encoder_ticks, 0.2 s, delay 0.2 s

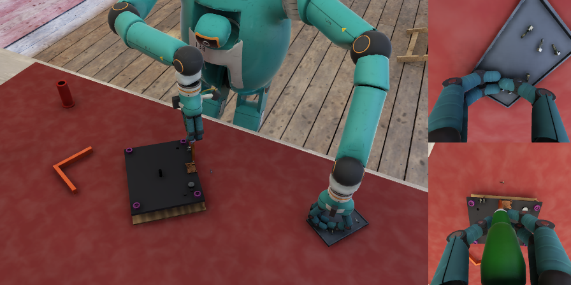R joints 96 14 -68 68 83 -94 25, 474 93 183, 1 -1 -100, 68 73 0, 18, tips 0 -18 145, 12 20 146, -12 15 147. L joints 86 70 -124 64 -53 46 86, 475 521 2, 0 0 -100, -1 100 0, 0, tips 0 7 129, 12 -7 130, -12 -6 130. Torso joints 476. Base. Camera 1147 494 918, -64 -31 -70, -44 90 1
3143,2206,1277,2817,2988,983,2333,18,0,-18,145,12,20,146,-12,15,147,3029,2846,641,2780,1447,2569,3023,0,0,7,129,12,-7,130,-12,-6,130,476,0,0,2048

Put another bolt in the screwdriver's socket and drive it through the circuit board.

3143,2206,1277,2817,2987,983,2333,3,0,5,134,12,-2,137,-12,2,142,3046,2856,637,2794,1440,2575,3031,0,0,5,127,12,-5,129,-12,-3,128,476,0,0,2048
